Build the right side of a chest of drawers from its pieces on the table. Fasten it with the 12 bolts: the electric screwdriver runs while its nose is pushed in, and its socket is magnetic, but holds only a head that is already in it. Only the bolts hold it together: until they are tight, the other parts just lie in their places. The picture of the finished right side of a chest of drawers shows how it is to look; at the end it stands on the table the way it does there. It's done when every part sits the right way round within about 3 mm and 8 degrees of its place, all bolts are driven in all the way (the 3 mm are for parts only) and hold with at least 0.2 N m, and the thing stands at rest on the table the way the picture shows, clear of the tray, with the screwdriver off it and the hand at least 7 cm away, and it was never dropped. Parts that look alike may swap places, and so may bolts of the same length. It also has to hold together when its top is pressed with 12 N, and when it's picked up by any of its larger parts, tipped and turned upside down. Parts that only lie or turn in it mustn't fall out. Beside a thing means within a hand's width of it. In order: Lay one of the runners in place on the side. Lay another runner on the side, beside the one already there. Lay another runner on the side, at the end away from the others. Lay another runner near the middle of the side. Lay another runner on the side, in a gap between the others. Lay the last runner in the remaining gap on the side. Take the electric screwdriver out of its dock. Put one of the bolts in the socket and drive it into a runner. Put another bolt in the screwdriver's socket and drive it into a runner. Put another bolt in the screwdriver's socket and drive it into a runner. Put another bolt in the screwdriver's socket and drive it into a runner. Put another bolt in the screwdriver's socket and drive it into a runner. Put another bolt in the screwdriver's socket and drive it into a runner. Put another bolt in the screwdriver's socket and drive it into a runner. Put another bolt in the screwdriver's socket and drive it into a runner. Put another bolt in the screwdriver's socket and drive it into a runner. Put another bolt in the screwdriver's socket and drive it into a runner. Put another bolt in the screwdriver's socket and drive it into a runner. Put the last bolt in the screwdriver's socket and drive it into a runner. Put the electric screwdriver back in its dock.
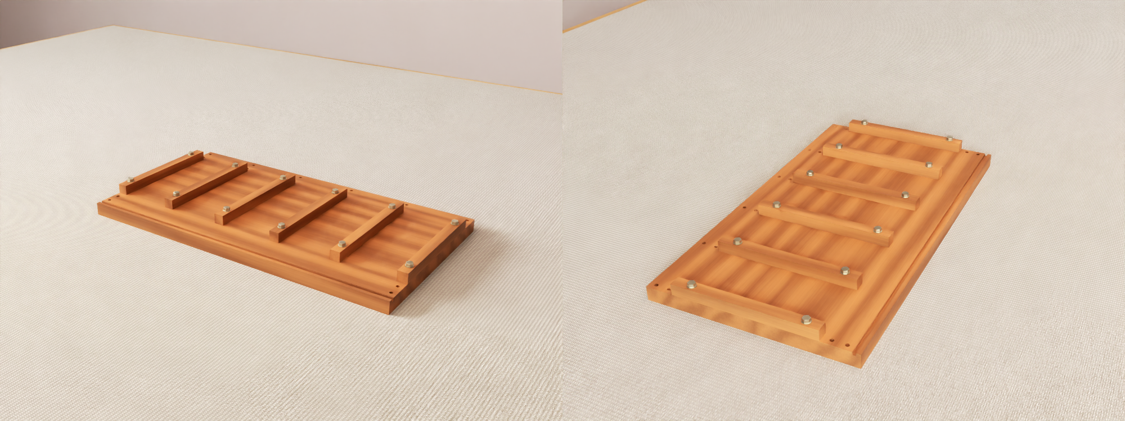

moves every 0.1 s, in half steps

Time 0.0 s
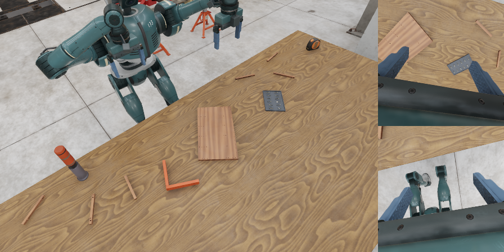C550 R428638442498600498422498438110e363616428 L529634474498600501577501564110e525610541

hold
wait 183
R500490500 L500490500
R500474500e500474500 L500474500e500474500
R500458500e499454498 L500458500e503456501
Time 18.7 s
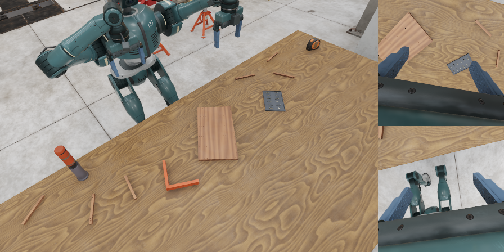C550 R428635442498600498422498438110e363614428 L529631474498600501577501564110e524608541

R500450500e498446497 L500450500e504446502
R500448500e498446497 L500448500e505444501
R500452500e500448496 L500450500e505448501
R500462500e500458496 L500460500e507458500
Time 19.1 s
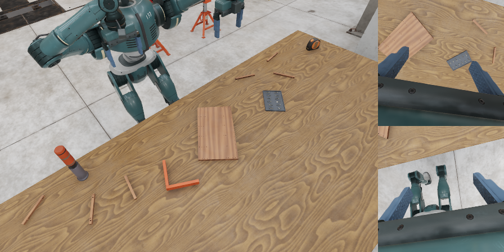C550 R428624442498600498422498438110e363603428 L529620474498600501577501564110e524597541

R500478500 L500478500e507474500
R500492500
hold
hold
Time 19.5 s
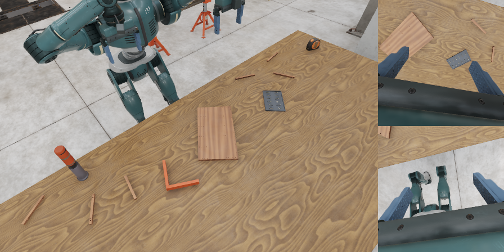C550 R428621442498600498422498438110e363599428 L529617474498600501577501564110e525594542

hold
hold
hold
R500500500
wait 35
B505500500
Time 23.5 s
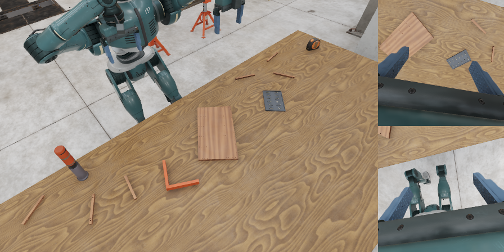C550 R428621442498600498422498438110e363599428 L529617474498600501577501564110e525594542

B517499500
B531497500
B544496500
L501502495 B552495500
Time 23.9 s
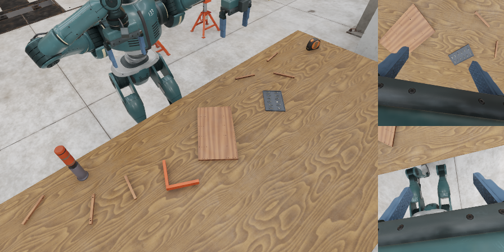C550 R435621433498600498422498438110e369599418 L536617464498600501577501564110e531594532

B559495499
B561494499
B561494500
B556495500
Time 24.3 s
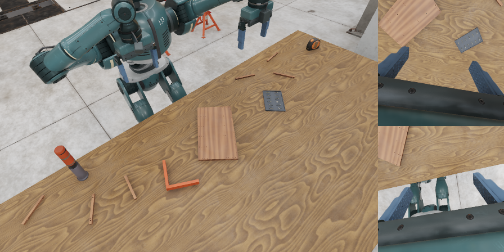C550 R449621410498600498422498438110e383599396 L550617442498600501577501564110e545594509

B548496500
B538497500
B525498500
B511499500
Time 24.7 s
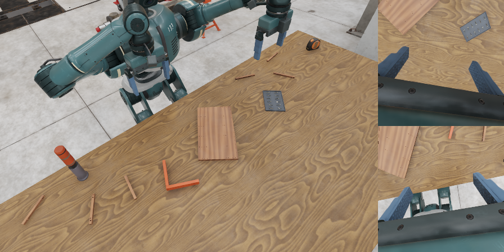C550 R459621395498600499422498438110e393599381 L560617427498600501577501564110e555594495

hold
hold
hold
hold
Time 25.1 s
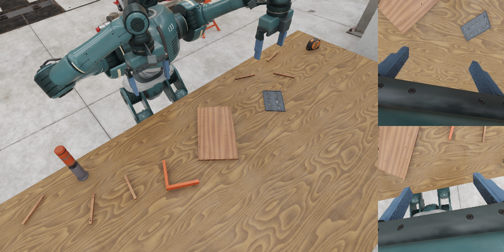C550 R459621396498600498422498438110e393599381 L559617427498600501577501564110e555594495

hold
hold
hold
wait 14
R499504498500500500460
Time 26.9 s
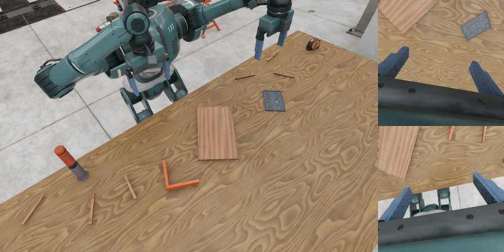C550 R459621396498600498422498438110e393599381 L560617427498600501577501564110e555594494

R494512494499500503460
R488526488498502504460e483500503
R481546476495502508460e469496507
R475562466493502511466e463496508
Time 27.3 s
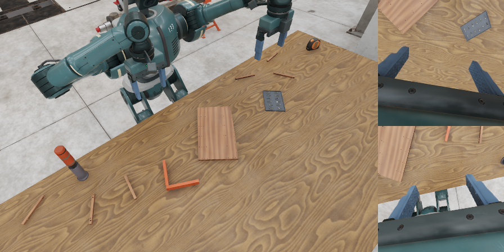C550 R456627393495600496421494439081e389599382 L560617427498600501577501564110e555594494

R466572460491504512500e461496509
R461578456489506513500e463500508
R460582457490504515500
R461586456490504515500e479528496
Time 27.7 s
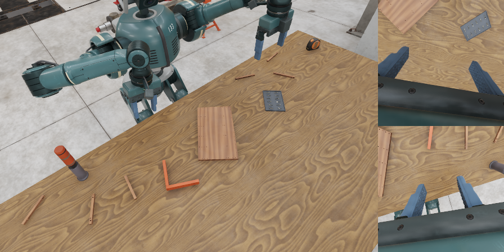C550 R448644383484598490421481442056e382601383 L560617427498600501577501564110e555594494

R462586453490504515500
R460586449490504515500
R458586453489504513500
R461586458489504513500
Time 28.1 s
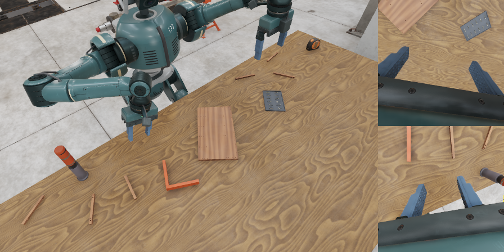C550 R439663373473595484422468446056e378608381 L560617427498600501577501564110e555594494

R462586460488504514500e494526494
R462584457488504514500
R462584453489504513500
R461584451489504513500
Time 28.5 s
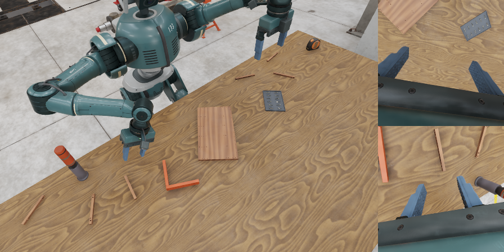C550 R431682363462590477424456452056e378615380 L560617427498600501577501564110e555594495

R468580459490504511500
R476572472494502509500
R485560483496500505500
R493544492497500502500
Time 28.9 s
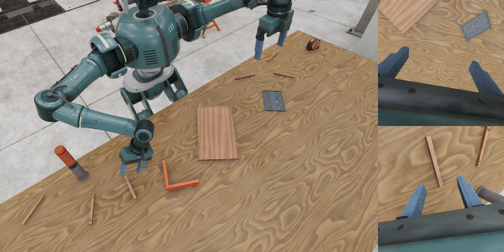C550 R425698357456586474427448456056e380621378 L560617427498600501577501564110e555594495

R499528498
R501516502
R501506502
hold
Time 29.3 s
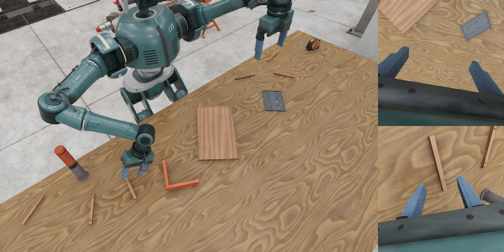C550 R425702356455585473427448456056e381622378 L560617427498600501577501564110e555594495

hold
hold
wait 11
R498502501503500498468
R497506502505500492500
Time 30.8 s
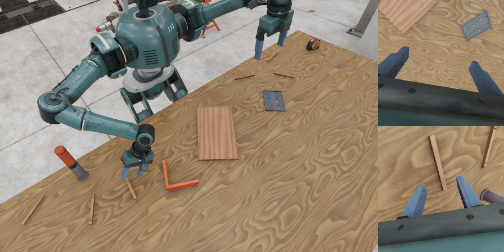C550 R425702357456586474426449456050e381622378 L560617427498600501577501564110e555594495

R493510500508500483500
R488516500515500475500
R483520499521500466500
R480524498524500459500
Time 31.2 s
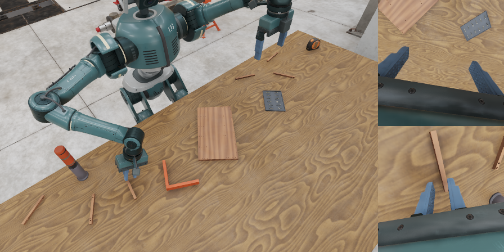C550 R423705357472595484419468451024e369624382 L560617427498600501577501564110e555594495

R482524497523500460500
R485522498518500468500
R489520497513500478500
R495520499506500487500
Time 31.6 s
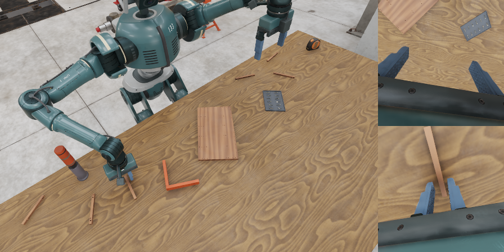C550 R419710356496600498414495449024e358627388 L560617427498600501577501564110e555594495

R498516501
R498510501
R500506500
hold
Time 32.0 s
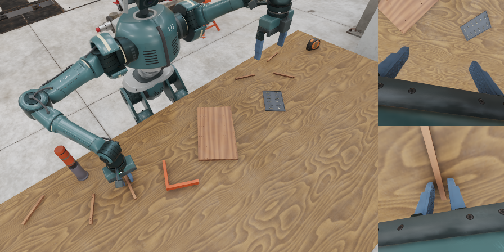C550 R419713356498600498414497448024e358628389 L560617427498600501577501564110e555594495

R500502500500500500476
hold
hold
hold
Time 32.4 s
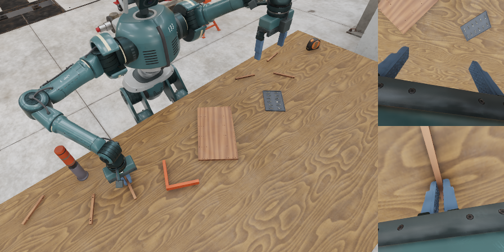C550 R419713356498600498414497448009e358628389 L560617427498600501577501564110e555594495

hold
hold
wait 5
R500498500 L500500500500500500460
R500492500 L498502501498496501460
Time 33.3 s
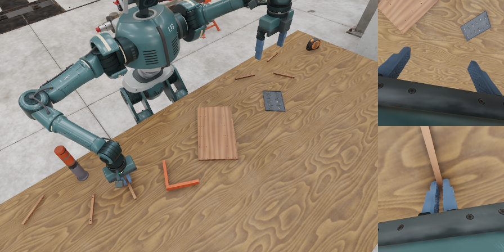C550 R419713356498600498414497448008e358628389 L560617427498600501577501564101e555594495

R500484500 L494506501499488503460e502496511
R502470503502504499500 L487512501499476505460e501490518
R506456506502506499500 L479516501495464508460e501486525
R514452512503516498500 L475520501495454510466
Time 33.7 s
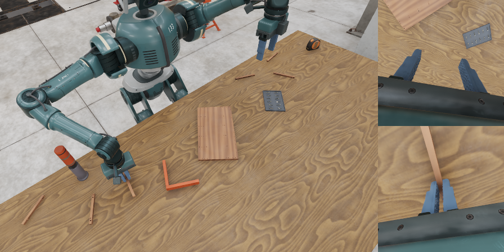C550 R420705357499600499412499452008e356627390 L556620427494600498561506579065e555592498

R526452519507528496500 L473522502494446513500
R538464528510540494500 L472522501495442515500e514506527
R550474533511550491500 L472522503496442516500
R557480536512556493500 L470524504497442518500
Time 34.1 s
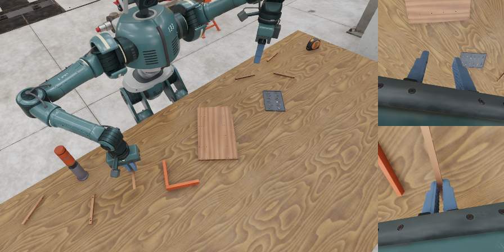C550 R429698364505600506402506483008e357626389 L550625428485598489522514597044e558593504

R559482539514556492500 L470524504500444519500
R560482541516558492500e521490488 L470524504501444521500
R556480543517558494500 L470524504503444520500
R556480543518558496500 L470526504504444521500
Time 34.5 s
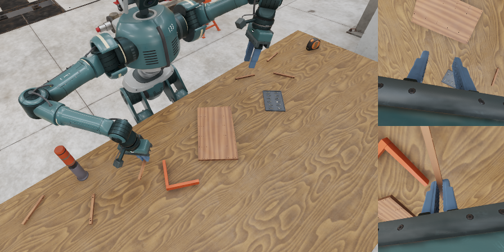C550 R442693373513598514404509527008e362624386 L543630429477596482478513597044e561596509

R559480544520558495500 L468526505505444523500
R558482542521556496500 L468524505505444523500
R556480543522556498500 L467524504507444524500
R556478543522556498500e525488487 L469524503508446525500
